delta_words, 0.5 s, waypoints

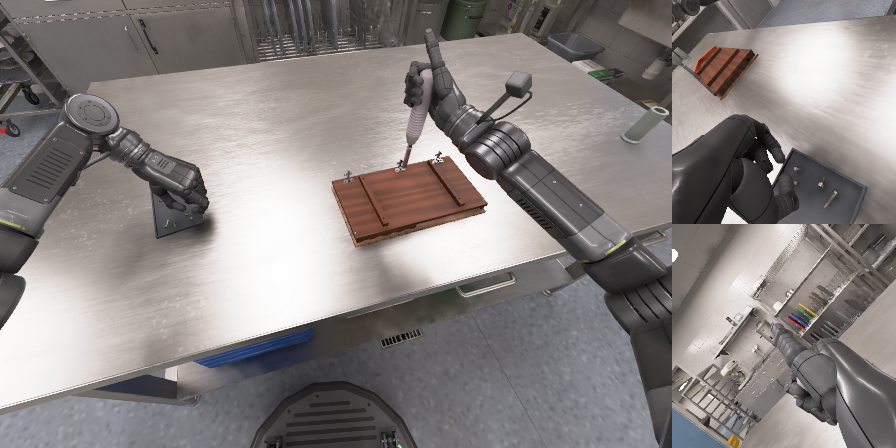R 107 247 504, -96 -8 28, 29 -14 95, 0, tips 67 94 80, 22 38 72, 5 33 66, -11 30 62, -28 40 72. L -309 474 368, 0 100 -4, -99 0 15, 5, tips 17 -33 106, 18 -61 108, 7 -43 75, -10 -41 66, -21 -39 59. Base. Camera 490, 1 81 58, 100 -1 0

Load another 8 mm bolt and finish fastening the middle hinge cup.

R down 5 tipaway 0t497501500i500502495m500503494r499504495l500500497 L close 1t500499500i500500500m500500500r500500500l500500500 B500500500
